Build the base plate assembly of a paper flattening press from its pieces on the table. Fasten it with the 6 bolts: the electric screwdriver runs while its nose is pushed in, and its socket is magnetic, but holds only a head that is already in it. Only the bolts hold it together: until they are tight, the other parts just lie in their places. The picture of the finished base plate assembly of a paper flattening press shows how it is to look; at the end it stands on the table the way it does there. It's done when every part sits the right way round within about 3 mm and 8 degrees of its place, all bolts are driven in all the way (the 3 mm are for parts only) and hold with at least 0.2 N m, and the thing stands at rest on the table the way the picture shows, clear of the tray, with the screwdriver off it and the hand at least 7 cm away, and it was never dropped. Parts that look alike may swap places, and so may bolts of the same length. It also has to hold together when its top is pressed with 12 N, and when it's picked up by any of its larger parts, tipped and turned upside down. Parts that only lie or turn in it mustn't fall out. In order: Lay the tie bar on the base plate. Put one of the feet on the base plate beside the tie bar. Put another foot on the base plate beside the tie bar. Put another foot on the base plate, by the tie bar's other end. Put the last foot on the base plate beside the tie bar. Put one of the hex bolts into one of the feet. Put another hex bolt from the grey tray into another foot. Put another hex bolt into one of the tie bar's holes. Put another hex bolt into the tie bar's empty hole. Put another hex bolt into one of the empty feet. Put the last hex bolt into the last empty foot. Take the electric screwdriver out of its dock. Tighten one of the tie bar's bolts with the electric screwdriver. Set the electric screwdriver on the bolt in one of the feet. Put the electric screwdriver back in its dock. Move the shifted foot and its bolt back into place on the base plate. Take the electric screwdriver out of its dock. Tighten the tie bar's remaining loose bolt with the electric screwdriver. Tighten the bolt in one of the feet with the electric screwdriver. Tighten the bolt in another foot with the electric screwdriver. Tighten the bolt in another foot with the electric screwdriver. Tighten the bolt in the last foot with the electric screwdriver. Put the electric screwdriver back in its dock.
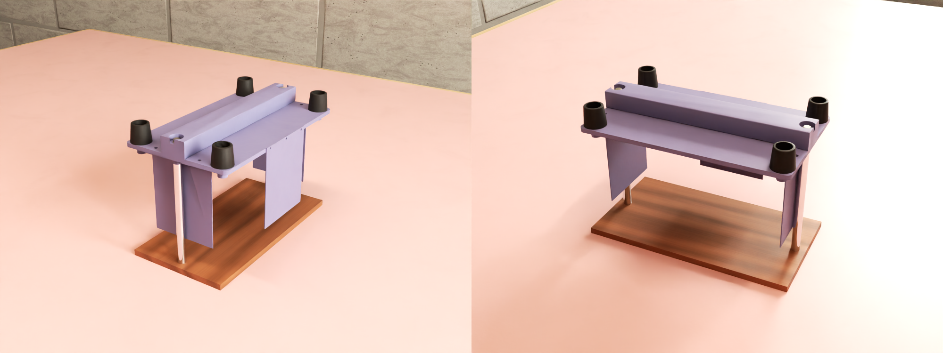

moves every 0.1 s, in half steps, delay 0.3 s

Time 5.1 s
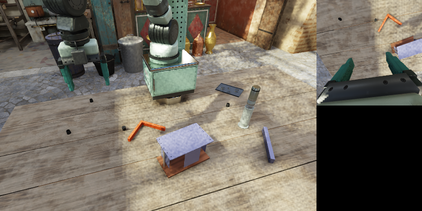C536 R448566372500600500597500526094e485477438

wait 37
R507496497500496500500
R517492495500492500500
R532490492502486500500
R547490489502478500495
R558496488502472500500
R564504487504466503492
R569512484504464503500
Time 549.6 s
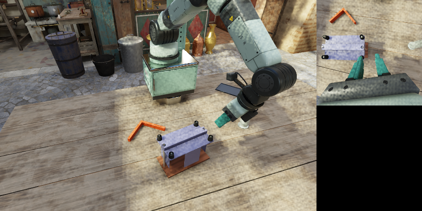C536 R557602369474590534580500560036e540504409

R580464566484486487505
R576466567485486485500
R577468573487486485506
R574476575487486485500
R568490567487486483504
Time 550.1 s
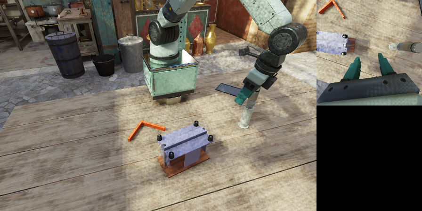C536 R578591386482597518572501570052e543489426

R563502562487486483500
R550514553490488488500
R535518540494492491500
R517518524497496495500
R507512514498498498500
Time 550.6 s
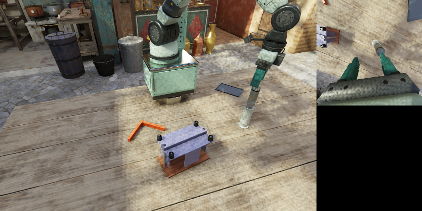C536 R597586405495600503562500579062e545481440

hold
hold
hold
hold
R500500500
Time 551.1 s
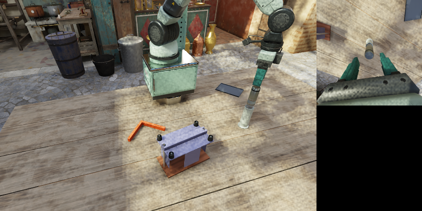C536 R602590411500600500558501581062e547480443

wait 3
R500502500500500500503
R500508500
R500516500500500500493
R500528500
R500542500500500500487
R500554498
R498564498
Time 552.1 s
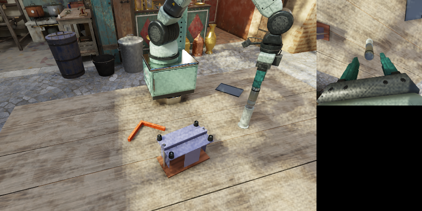C536 R602593411500600500558500581055e548482441

R500560500
R500554502500500500497
R500542500
R500532500
R500520500
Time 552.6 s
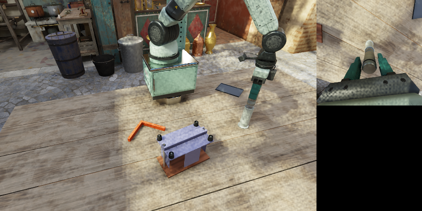C536 R602609411500600500558500581046e555489436

R498510500500500500460
R500504500500500500460
R500500500500500500467
hold
hold
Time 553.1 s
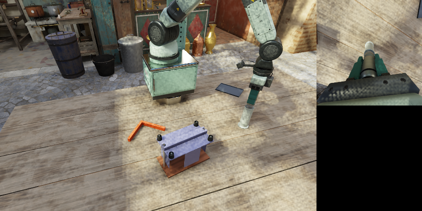C536 R602614411499600500558500581033e557492435

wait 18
R500498498
R500490498
R500474498
R500454500
R500440500
R500432500
R502426502500502498500
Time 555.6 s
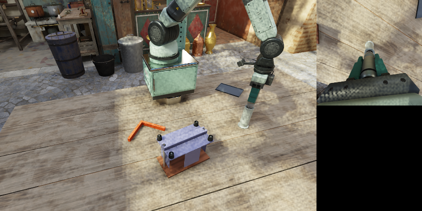C536 R602610411499600500558500581033e556490435

R500422500
R495422495
R487424485500504500500
R475426474500508500500
R455436460500512500500
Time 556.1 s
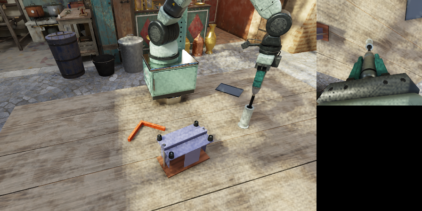C536 R602589410500600500559500581033e545480443

R441450451500516502500
R429462446500520502500
R424470445500522500500
R416474444500522500500
R414478443500522500500
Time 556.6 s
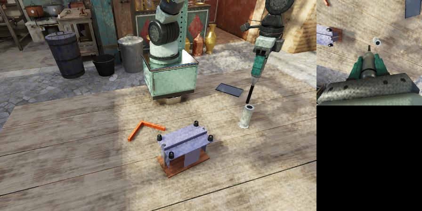C536 R589573399500600500569500572033e535474446

R416484444500522500500
R413486439500524500500
R410486440500524500500
R410488444500524502500
R409490448500522502500
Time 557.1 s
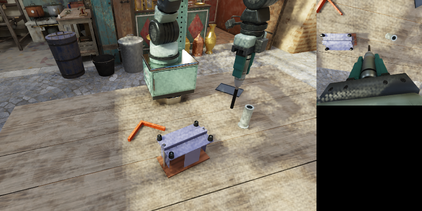C536 R565568383500600500583500556033e526472445

R406494452500522500500
R403498455500522500500
R402504459500522500500
R406510462500522500500
R405518464500522502500
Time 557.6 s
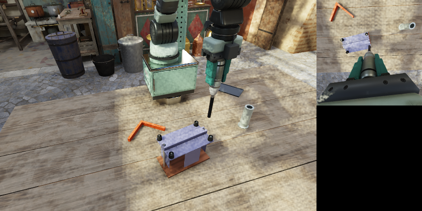C536 R541566370500600500593500538033e520473442

R414526470500520502500
R424534474498518500500
R441538479498512500500
R462534486500508502500
R481526494
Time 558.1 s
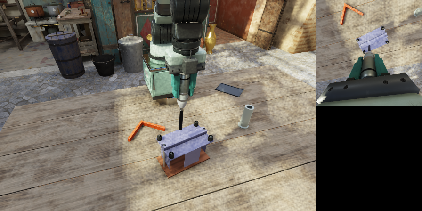C536 R514572360500600500599500517033e513476433

R494516499
hold
hold
hold
R500498500
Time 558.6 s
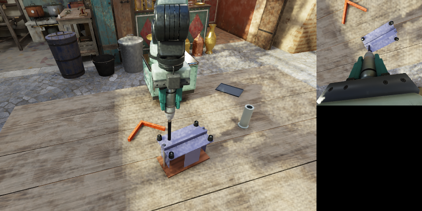C536 R509579358499600500599500513033e511479429

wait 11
R498498500
R495498497
R489500496
R485502495
R485504493
R485504493
R489502496
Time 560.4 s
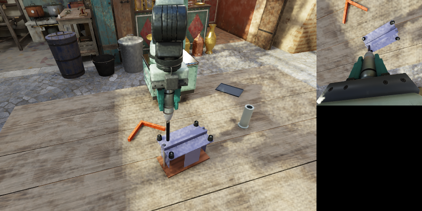C536 R507579358499600500599501513033e511479428

R495502497
hold
R498498500
hold
hold
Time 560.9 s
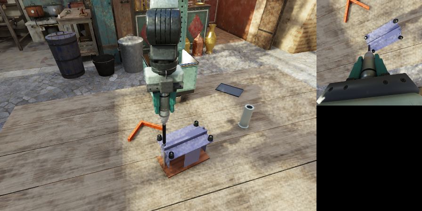C536 R504580356499600500599500513033e510480427

hold
R500500500
R500504500
R502508500
R502510500
R500510500
R500510500
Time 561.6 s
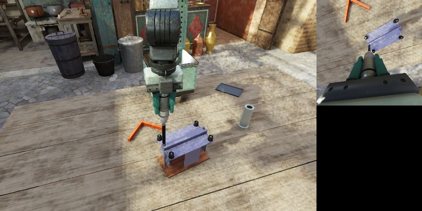C536 R504581356499600500599501513033e510481426

R500512500
hold
hold
hold
R500508502
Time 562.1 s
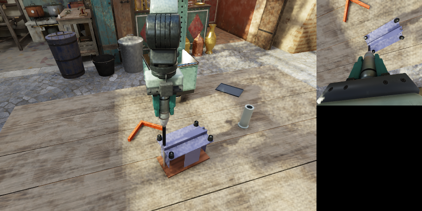C536 R504583356499600500599501513033e510481425

hold
hold
R500508500
hold
R500508502
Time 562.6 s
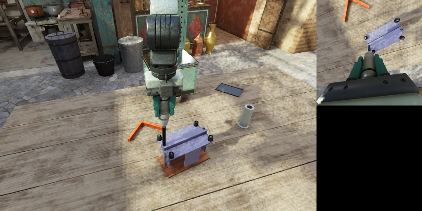C536 R504583356499600500599501513033e510481425

hold
R500508502
hold
R500510500
hold
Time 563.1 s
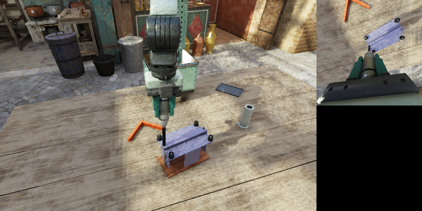C536 R504583356499600500599501514033e509481425

hold
R500508502
hold
hold
hold
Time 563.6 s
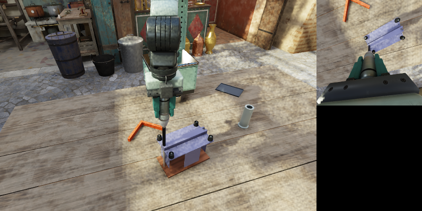C536 R504584356499600500599501514033e509481425

R500510502
hold
hold
hold
hold
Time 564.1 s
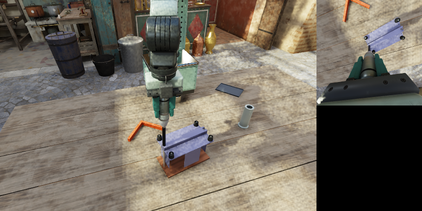C536 R504584356499600500599501514033e509481425

hold
hold
hold
hold
hold
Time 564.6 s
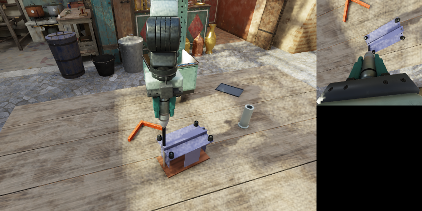C536 R504584356499600500599501514033e510481425

hold
hold
hold
R502510500
hold
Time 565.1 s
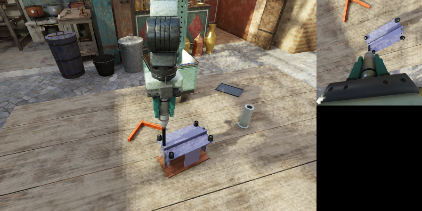C536 R504584356500600500599501514033e509481425

hold
R500508502500500498500
hold
hold
hold
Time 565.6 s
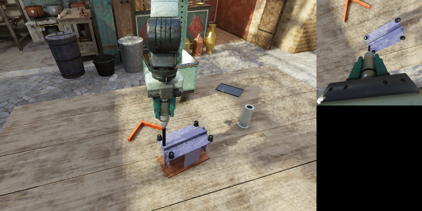C536 R504584356499600500599501514033e509482425

R502510502
hold
hold
hold
hold
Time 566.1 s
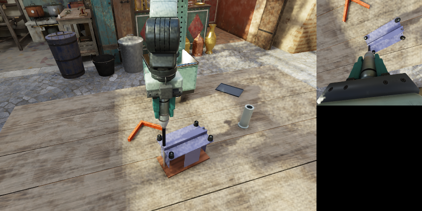C536 R504585356500600500599500514033e509482425

hold
hold
R500510502
hold
hold
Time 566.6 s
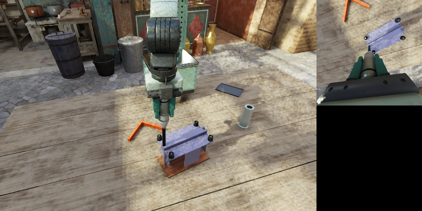C536 R504585356499600500599501514033e509482424

R502508500
hold
R502510502
hold
hold
